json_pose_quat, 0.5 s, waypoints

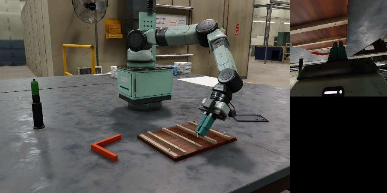R 574 -99 62, 5 -64 -76, 100 8 -1, 6. Camera 1164 -663 371, -85 48 -22, 50 87 0
{"arm": {"position": [0.574, -0.099, 0.062], "rotation": [0.251, 0.634, 0.692, -0.235], "gripper": 0.006}}

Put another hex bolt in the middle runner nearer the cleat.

{"arm": {"position": [0.577, -0.109, 0.046], "rotation": [0.260, 0.637, 0.682, -0.248], "gripper": 0.000}}
